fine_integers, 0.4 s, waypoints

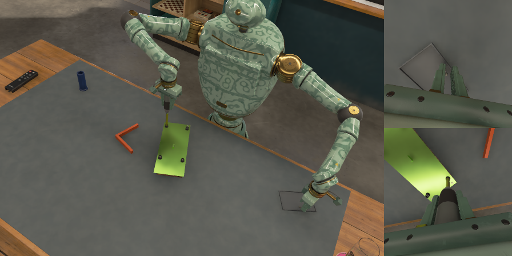R 405 -164 973, -1 0 -100, -1 -100 0, 33. L 417 556 792, 0 1 -100, 95 -30 0, 13. Base. Camera 1310 405 1930, -63 -30 -71, -51 85 9
40512,-16432,97297,-31395,139,229,3300,41731,55632,79195,-25307,-18582,-101,1267,0,0,0

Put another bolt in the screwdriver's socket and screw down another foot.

40504,-16439,96917,-31274,148,290,2337,41765,55631,79177,-25322,-18558,-42,1267,7,10,-1
